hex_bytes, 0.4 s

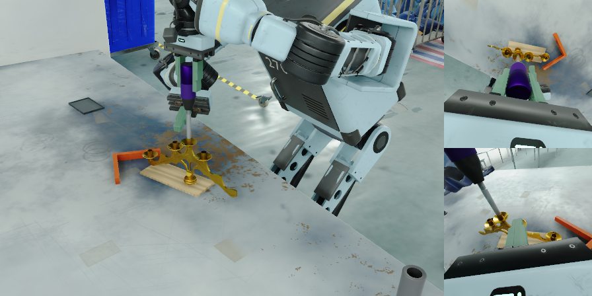R -108 546 1109, -26 34 -90, -96 0 28, 0. L -74 408 1051, -2 100 -2, -80 -1 60, 36. Base. Camera 1442, 0 48 88, 100 -1 0

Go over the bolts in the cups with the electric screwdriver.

800800800800800800FF882681C7FE800800800FF3800800800
